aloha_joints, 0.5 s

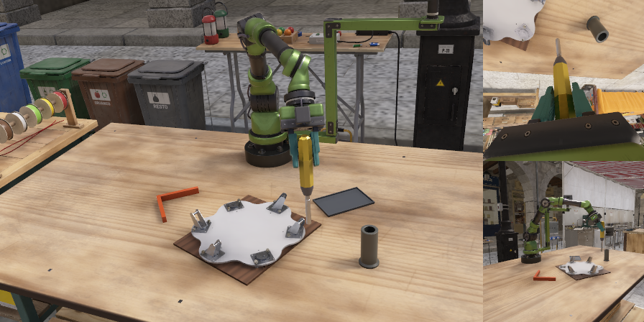R joints -12 27 30 76 -43 57 9, 508 293 274, 51 22 -83, -39 92 0, 34. Camera 1437 589 783, -80 -39 -45, -39 92 -10
[-0.203, 0.479, 0.529, 1.321, -0.744, 0.989, 0.161, 0.36]

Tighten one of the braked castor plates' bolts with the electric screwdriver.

[-0.001, 0.424, 0.508, 1.537, -0.626, 0.771, 0.139, 0.00]
